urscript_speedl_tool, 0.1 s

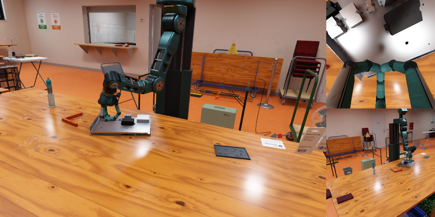R -263 432 981, 1 100 0, 59 -1 -81, 0, tips 0 -8 136, 7 4 136, -7 4 136. Base. Camera 494, 2 34 94, 100 -5 0

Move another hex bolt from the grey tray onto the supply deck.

speedl(in_tool([-0.027, -0.031, 0.031, 0.01, 0.01, 0.17]), a=5)
rq_move(255)
set_thumb([0.000, 0.000, 0.000])
set_index([0.000, 0.000, 0.000])
set_middle([0.000, 0.000, 0.000])
set_base([0.000, 0.000, 0.00])
